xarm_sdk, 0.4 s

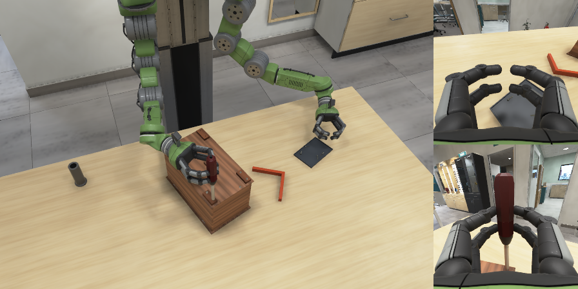R 732 -153 1107, 87 50 7, 50 -87 -3, 23, tips 18 -20 145, 18 19 145, -18 19 145, -18 -20 145. L 567 420 860, 91 -33 -26, -35 -94 0, 12, tips 18 14 131, 18 -14 131, -18 -14 131, -18 14 131. Base. Camera 1341 -361 1988, -61 23 -76, 34 94 0
right.set_servo_cartesian([731.7, -153.5, 1106.6, -24.0, -85.7, -126.2])
right.set_gripper_position(152)
right.move_thumb(18.3, -20.0, 145.2)
right.move_index(18.4, 18.5, 145.3)
right.move_middle(-18.4, 18.7, 145.4)
right.move_ring(-18.4, -19.8, 145.3)
left.set_servo_cartesian([566.7, 420.2, 860.2, -179.7, -75.2, -20.6])
left.set_gripper_position(80)
left.move_thumb(18.4, 13.9, 130.7)
left.move_index(18.4, -14.0, 130.5)
left.move_middle(-18.4, -13.8, 130.6)
left.move_ring(-18.4, 13.6, 130.7)
base.move(0.0, 0.0, 0.0)

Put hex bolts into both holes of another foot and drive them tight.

right.set_servo_cartesian([731.9, -153.7, 1110.8, -22.0, -85.7, -128.0])
right.set_gripper_position(52)
right.move_thumb(18.3, 2.8, 134.2)
right.move_index(16.4, -15.5, 127.3)
right.move_middle(-20.4, -15.1, 127.4)
right.move_ring(-18.4, 14.3, 127.2)
left.set_servo_cartesian([566.7, 420.1, 860.3, -179.1, -75.3, -21.1])
left.set_gripper_position(79)
left.move_thumb(18.4, 13.8, 130.8)
left.move_index(18.4, -13.8, 130.3)
left.move_middle(-18.4, -13.9, 130.5)
left.move_ring(-18.4, 13.7, 130.6)
